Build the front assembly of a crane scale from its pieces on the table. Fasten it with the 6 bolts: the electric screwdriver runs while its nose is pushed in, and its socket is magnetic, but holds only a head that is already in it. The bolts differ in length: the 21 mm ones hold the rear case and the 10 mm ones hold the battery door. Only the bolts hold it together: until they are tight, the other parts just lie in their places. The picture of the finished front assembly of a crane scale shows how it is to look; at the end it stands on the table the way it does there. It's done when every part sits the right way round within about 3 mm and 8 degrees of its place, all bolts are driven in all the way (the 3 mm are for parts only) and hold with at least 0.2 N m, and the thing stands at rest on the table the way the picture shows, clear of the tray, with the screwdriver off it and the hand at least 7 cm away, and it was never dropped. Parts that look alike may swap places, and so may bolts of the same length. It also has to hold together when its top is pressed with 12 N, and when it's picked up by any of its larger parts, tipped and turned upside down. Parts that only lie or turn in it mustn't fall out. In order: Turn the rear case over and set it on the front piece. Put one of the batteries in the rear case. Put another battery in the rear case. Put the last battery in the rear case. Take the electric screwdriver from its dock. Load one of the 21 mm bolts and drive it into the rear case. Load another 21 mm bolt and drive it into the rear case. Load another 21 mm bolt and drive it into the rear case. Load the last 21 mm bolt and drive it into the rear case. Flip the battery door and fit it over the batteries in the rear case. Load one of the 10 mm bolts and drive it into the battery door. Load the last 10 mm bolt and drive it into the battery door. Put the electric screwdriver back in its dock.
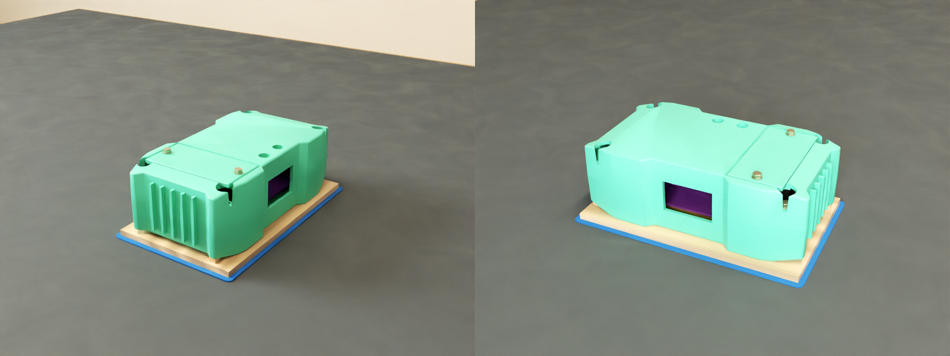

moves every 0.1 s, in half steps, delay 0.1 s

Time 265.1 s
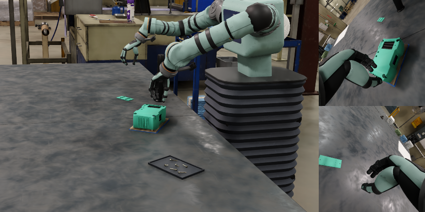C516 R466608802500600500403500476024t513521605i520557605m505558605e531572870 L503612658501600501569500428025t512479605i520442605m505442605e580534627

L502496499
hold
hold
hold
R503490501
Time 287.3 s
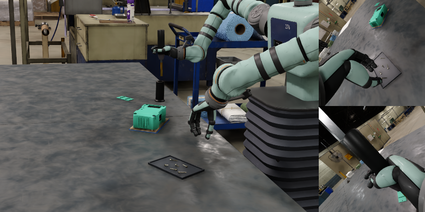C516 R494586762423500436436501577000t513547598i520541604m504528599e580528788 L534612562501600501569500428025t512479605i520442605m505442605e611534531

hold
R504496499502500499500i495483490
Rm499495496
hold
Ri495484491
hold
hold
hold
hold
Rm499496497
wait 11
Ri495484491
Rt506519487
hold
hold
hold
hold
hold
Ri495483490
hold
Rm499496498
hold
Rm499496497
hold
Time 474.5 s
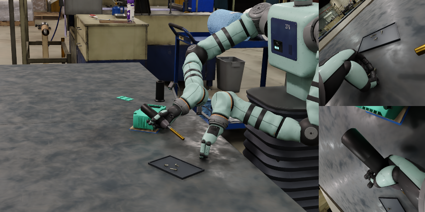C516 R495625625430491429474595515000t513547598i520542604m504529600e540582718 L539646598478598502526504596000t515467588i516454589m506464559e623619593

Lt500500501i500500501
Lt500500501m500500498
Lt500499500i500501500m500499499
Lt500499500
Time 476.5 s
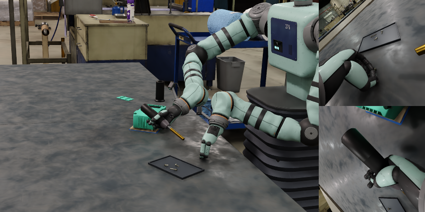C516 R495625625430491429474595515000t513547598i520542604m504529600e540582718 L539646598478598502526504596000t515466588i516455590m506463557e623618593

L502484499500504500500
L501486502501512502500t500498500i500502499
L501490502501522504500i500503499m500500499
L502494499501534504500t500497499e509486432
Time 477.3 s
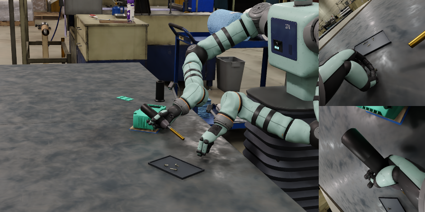C516 R495625625430492429474595515000t513547598i520542604m504529600e540582718 L538644598477597511557504582000t515466589i516455591m506463555e626614575

L500500500503524503500t501495498
L502504499503512501500e497484472
R504496499 L502506499t501496498i501504497
R509502495499500498500t500492504 L503506501t500499499i500501499
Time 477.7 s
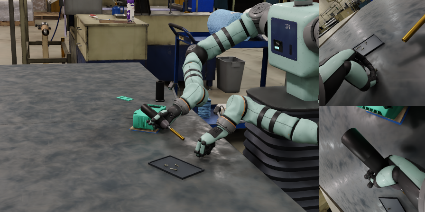C516 R495625625430492429474595515000t513547598i520542604m504529600e540582718 L538645598477596517571504570000t515466590i516456591m506462553e627610565

R517508488497500497500 L503504501t500501500i500499500
R523516480496500495500 L503504501t500502500i500498500
R526520477496500495500 L503506501t500502500i500498500
R529520474496500495500
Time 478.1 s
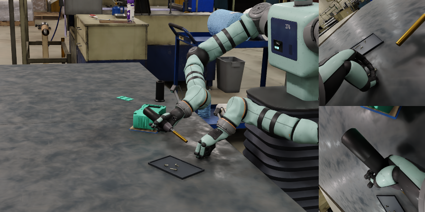C516 R498627622430491429476596512000t513547598i520542604m504529600e542584715 L538646598477596518571504570000t515466589i516454591m506462553e627609565

R527520474496500495500 L500504500t500502502m499501509
R521516481496500495500 Lt500499501i500502500m499502508
R515510487 Lm500501504
R508504493499498498500 Lm500500499
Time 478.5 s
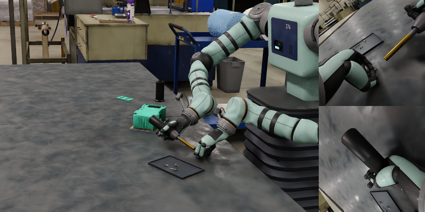C516 R504632617429491430479597509000t513547598i520542604m504529600e545589711 L538646598477596518571504570000t515466588i516454590m505464559e627609565

hold
R500496500501500497500 Lm500499498
hold
Lm500500499
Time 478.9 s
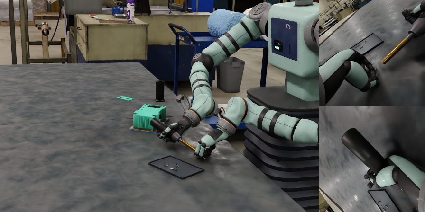C516 R505633616430492429480598508000t513547598i520542604m504529600e545589710 L538646598477596518571504570000t515466588i516455590m505463558e627609565

hold
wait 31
R503502497503502501500
R507508489503502503500
R510508486503502503500
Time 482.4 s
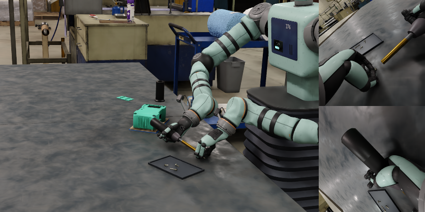C516 R505634615429492430480597509000t513547598i520542604m504529600e546589709 L538646598477596518571504570000t515466588i516455590m505463557e627609565

R509506489
R506502494
R504502499
hold
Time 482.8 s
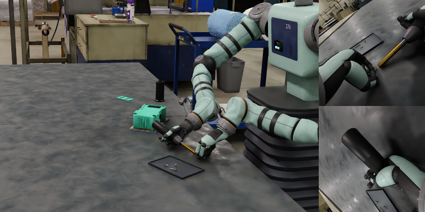C516 R506635613429492430478597511000t513547598i520542604m504529600e547591706 L538646598477596518571504570000t515466588i516455590m505463557e627609565

hold
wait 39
R506500498
R508500498
R510500497
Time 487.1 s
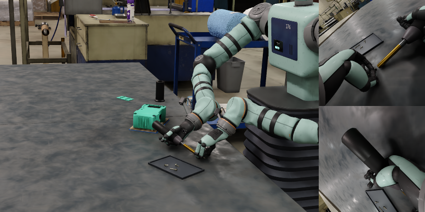C516 R507635613429492430478597511000t513547598i520542604m504529600e547590706 L538646598477596518571504570000t515466588i516455590m505463557e627609565

R509500495
R507500496
R505500496
R507500496
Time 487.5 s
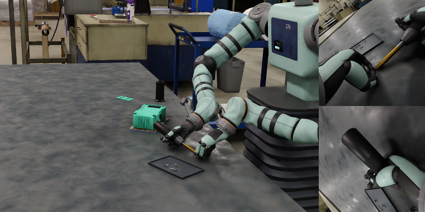C516 R507635612429492430478597511000t513547598i520542604m504529600e548591705 L538646598477596518571504570000t515466588i516455590m505463557e627609565

hold
R507500496
R509500495
R509500495t500493504
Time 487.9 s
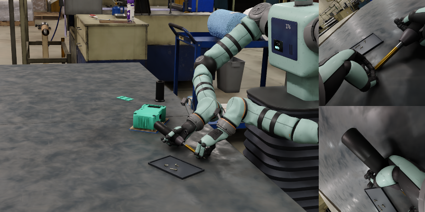C516 R508635611429492430478597511000t513547598i520542604m504529600e548591705 L538646598477596518571504570000t515466588i516455590m505463557e627609565

R509500495
R510500492
R510500492
R510500492e501498489
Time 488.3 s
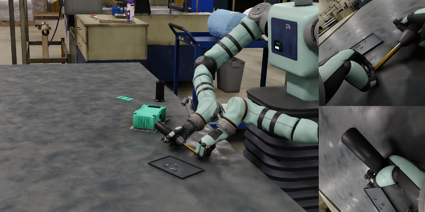C516 R508635611430492429478597511000t513547599i520542604m504529600e548591704 L538646598477596518571504570000t515466588i516455590m505463557e627609565

R510500492
Re498494486
R510498492
Re499494485 L501504502
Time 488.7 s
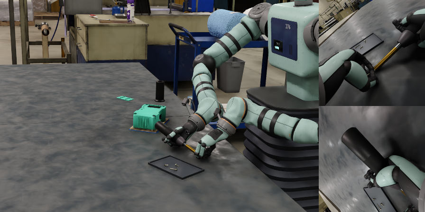C516 R509635610430492429478597511000t513547599i520542604m504529600e547589703 L538646598477596517571504570000t515466588i516455590m505463557e627609565

R508498493
R508498493
hold
R509500495
hold
R511500494
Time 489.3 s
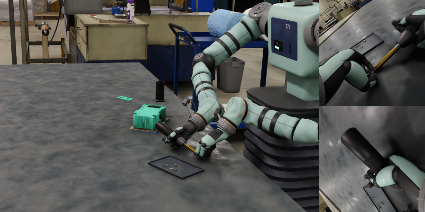C516 R509635610430492429478597511000t513547599i520542604m504529600e546588702 L538646598477596517571504570000t514466588i516454590m505463557e627609565

hold
hold
R510500492
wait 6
R507500496
R506500498 Li500501500
R504500499 Lt501500500
R503500501 Lt500501500i500499500
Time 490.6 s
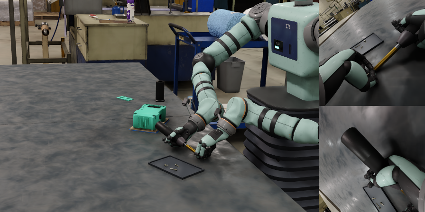C516 R509635610430492429478597511000t513547599i520542604m504529600e546588702 L538646598477596518571504570000t514466588i516454590m505463557e627609565

L499502503t500502500i500498500
L499498504t500503501i500497501
L501494504t500504501i499497501
Lt501504501i499497500
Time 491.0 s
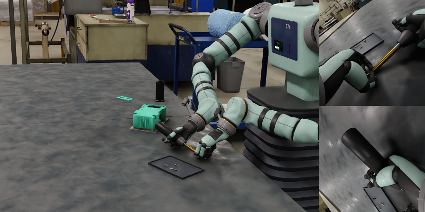C516 R509635610429493429479597511000t513547599i520542604m504529600e546588702 L539646598477596518571504570000t513467587i516452590m505463557e627609565

L501494502t501503501
Li500499500
R503498501 Lt501500500
R501496502 L502494499t500499500
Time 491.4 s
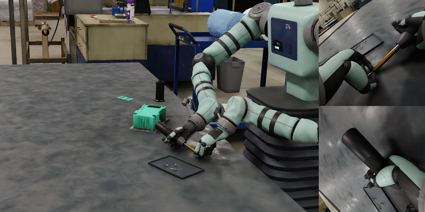C516 R509635610429493430479597511000t513547599i520542604m504529600e546588702 L538646598477596518571504570002t514471588i515450590m505463557e627610565

R499496504e497498499 L502492499
R496494508 L503490501t500500501m500500502
R494492508 L503488501t500502502i499499501m500501503
R494490508 L501488502m500500504
